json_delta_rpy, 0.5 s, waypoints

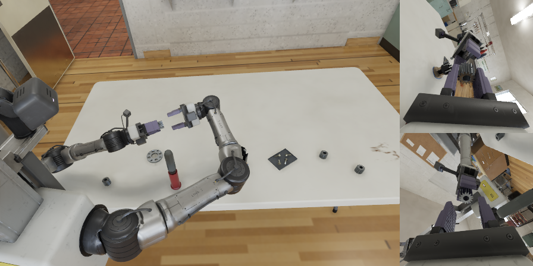R 521 -237 268, -50 86 -9, -39 -32 -86, 46. L 485 -175 263, 50 -86 8, -52 -22 83, 32. Base. Camera -167 -517 940, 68 17 -72, 18 -98 -6

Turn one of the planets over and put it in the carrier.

{"right": {"position": {"x": -18.0, "y": 28.6, "z": -1.6}}, "left": {"position": {"x": 0.0, "y": -0.2, "z": 0.3}, "rotation": {"roll": -0.1, "pitch": 0.0, "yaw": 0.0}, "grip": 0.22}}
